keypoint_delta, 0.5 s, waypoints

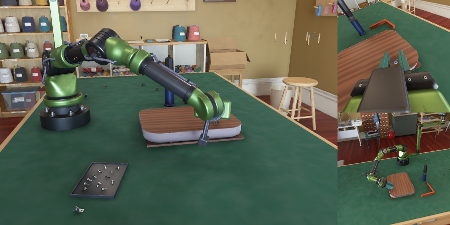R 139 293 884, 22 37 90, 97 0 -24, 27. Camera 375, 0 32 95, 100 1 0

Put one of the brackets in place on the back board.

R500528500495499501504499499
